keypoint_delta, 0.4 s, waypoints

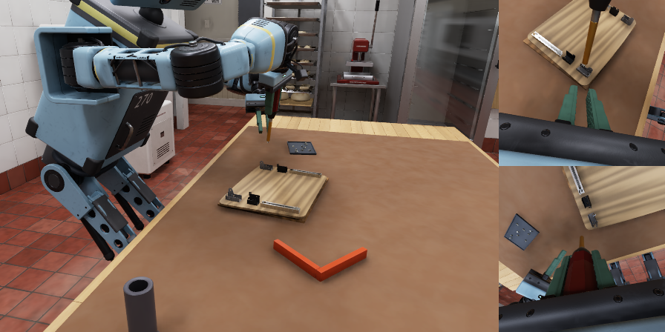R 70 214 1075, -5 95 31, -53 23 -82, 31. L 55 305 1176, 8 74 -66, -100 3 -9, 16. Base. Camera 426, 1 35 94, 100 -2 0

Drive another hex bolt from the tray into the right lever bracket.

R520512522486520427526500472 L540494532497531543496525533 B500500500
